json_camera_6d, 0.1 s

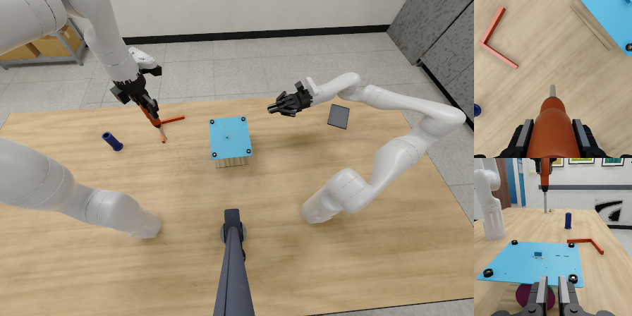R 153 -205 802, -96 28 5, -22 -86 46, 10. L -283 -153 622, 2 45 89, 79 53 -29, 37. Camera 807, 0 -47 -88
{"right": {"position": [0.153, -0.205, 0.802], "rotation": [-0.171, -0.434, -0.884, -0.222, -0.858, 0.464], "gripper": 0.010}, "left": {"position": [-0.283, -0.153, 0.622], "rotation": [0.607, -0.714, 0.350, 0.795, 0.533, -0.291], "gripper": 0.037}}

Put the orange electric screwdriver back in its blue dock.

{"right": {"position": [0.153, -0.206, 0.802], "rotation": [-0.169, -0.435, -0.884, -0.223, -0.857, 0.464], "gripper": 0.010}, "left": {"position": [-0.336, -0.163, 0.628], "rotation": [0.605, -0.713, 0.354, 0.796, 0.533, -0.286], "gripper": 0.000}}
